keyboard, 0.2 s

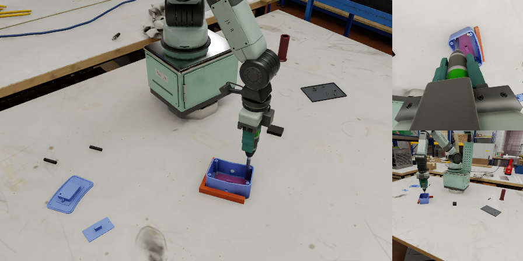R 144 648 713, 0 100 0, -46 0 -89, 35. Camera 816, 0 65 76, 100 0 0

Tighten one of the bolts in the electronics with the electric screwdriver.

> s1 x35
